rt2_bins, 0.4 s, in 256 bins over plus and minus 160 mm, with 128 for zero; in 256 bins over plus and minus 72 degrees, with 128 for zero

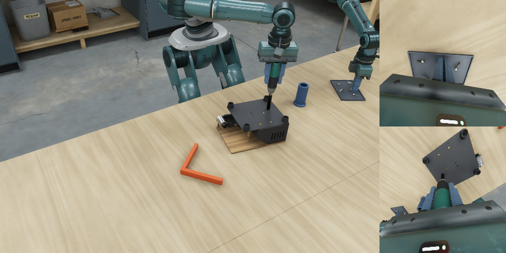R 555 -126 204, 1 0 -100, -51 -86 0, 30. L 550 347 15, 1 0 -100, 77 -64 0, 3. Base. Camera 1260 -852 794, -67 40 -63, 51 86 0

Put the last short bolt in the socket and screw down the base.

0 128 127 126 128 128 128 255 128 128 128 128 128 128 254 128 128 128
